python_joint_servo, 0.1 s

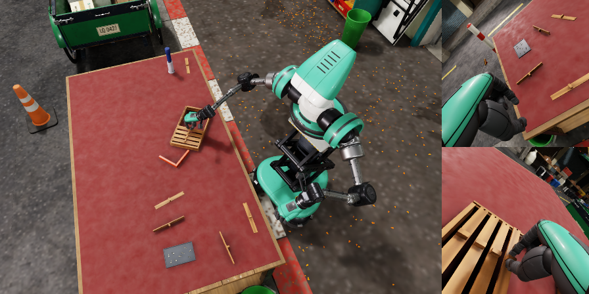R joints 37 57 -29 94 18 -77 72, 578 -465 49, 11 -11 -99, 65 -75 15, 0, tips 16 36 124, 17 54 126, 7 45 64, -10 42 58, -22 41 52. L joints 54 61 -15 103 70 -88 7, 541 350 262, 0 -1 -100, -96 26 0, 14, tips 15 -26 124, 15 -67 126, 6 -43 75, -10 -40 66, -21 -39 59. Torso joints 205. Base. Camera 1038 659 1579, -29 -48 -83, -84 54 -2
right.servo_j([0.638, 0.992, -0.505, 1.643, 0.313, -1.342, 1.256])
right.gripper.move(0.000)
right.move_thumb(0.016, 0.036, 0.124)
right.move_index(0.017, 0.054, 0.126)
right.move_middle(0.007, 0.045, 0.064)
right.move_ring(-0.010, 0.042, 0.058)
right.move_little(-0.022, 0.041, 0.052)
left.servo_j([0.939, 1.072, -0.256, 1.805, 1.220, -1.541, 0.119])
left.gripper.move(0.014)
left.move_thumb(0.015, -0.026, 0.124)
left.move_index(0.015, -0.067, 0.126)
left.move_middle(0.006, -0.043, 0.075)
left.move_ring(-0.010, -0.040, 0.066)
left.move_little(-0.021, -0.039, 0.059)
torso.move(0.205)
base.move(0.000, 0.000, 0.000)

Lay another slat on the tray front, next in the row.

right.servo_j([0.633, 0.994, -0.504, 1.652, 0.313, -1.347, 1.261])
right.move_thumb(0.017, 0.044, 0.122)
right.move_index(0.018, 0.046, 0.123)
right.move_middle(0.007, 0.044, 0.065)
right.move_little(-0.021, 0.041, 0.052)
left.move_index(0.016, -0.067, 0.125)
